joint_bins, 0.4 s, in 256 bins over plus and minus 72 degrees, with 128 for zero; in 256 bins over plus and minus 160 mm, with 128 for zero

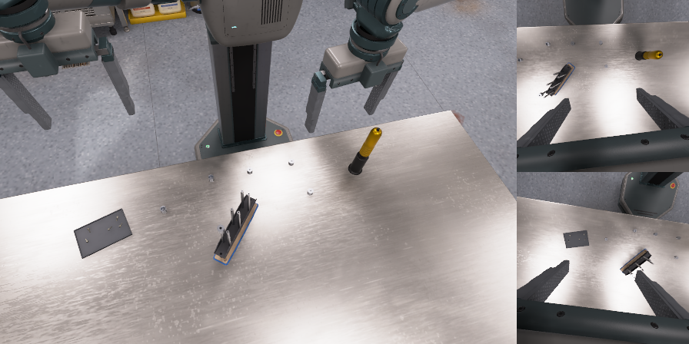R joints 121 61 -87 102 -67 115 -133, 506 -400 498, 0 0 -100, 0 100 0, 128. L joints 115 24 -92 98 -67 94 -99, 561 65 429, 0 0 -100, -11 99 0, 128. Torso joints 726. Camera 922 -217 922, -48 15 -87, 25 97 3

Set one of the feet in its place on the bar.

128 128 128 128 128 128 128 255 116 131 121 141 114 116 147 175 128
